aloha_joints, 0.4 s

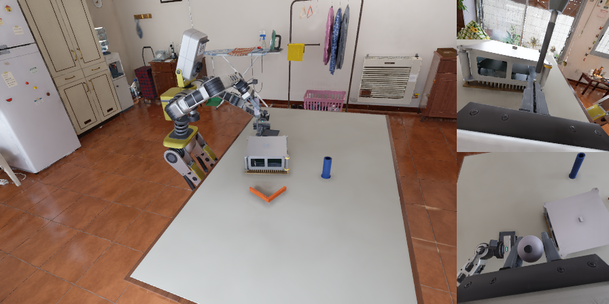R joints 119 10 -100 104 -99 78 -89, 457 40 277, 58 5 -81, 9 -100 0, 35. L joints 38 41 -57 80 -35 58 -100, 450 64 84, -1 -100 -9, -100 1 0, 2. Torso joints 358. Base. Camera 768 -1410 873, -29 80 -52, 95 29 -9
[0.665, 0.711, -0.997, 1.401, -0.613, 1.010, -1.744, 0.02, 2.078, 0.173, -1.753, 1.807, -1.730, 1.353, -1.556, 0.31, 0.358, 0.000, 0.000, 0.000]

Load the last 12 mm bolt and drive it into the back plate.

[0.665, 0.713, -0.998, 1.403, -0.614, 1.009, -1.742, 0.04, 2.079, 0.166, -1.750, 1.802, -1.727, 1.355, -1.556, 0.13, 0.358, 0.000, 0.000, 0.000]
